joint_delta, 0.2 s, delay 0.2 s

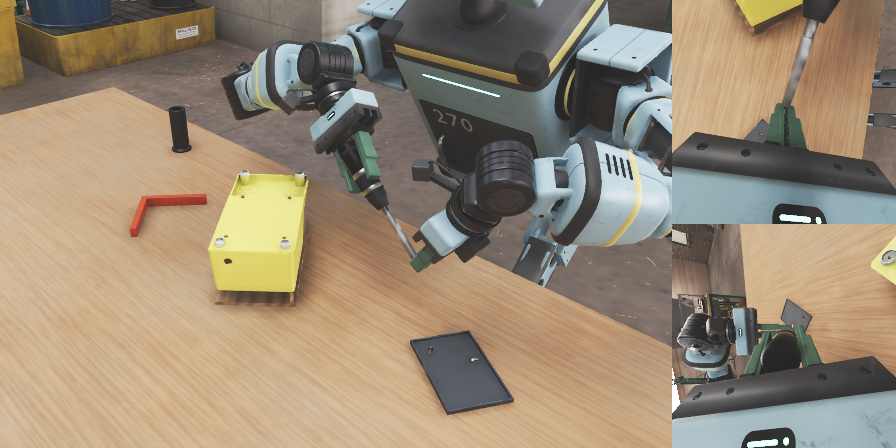R joints 109 22 -63 111 -113 63 -96, 518 76 223, 34 73 -58, 18 -66 -73, 32. L joints 111 56 -71 105 -72 76 -43, 513 192 128, -1 -55 -84, -100 -1 1, 3. Torso joints 311. Base. Camera 1160 668 656, -61 -61 -51, -71 70 0

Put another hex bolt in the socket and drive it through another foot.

R496498500500496495503468 L500499502502502496501501 B500500500
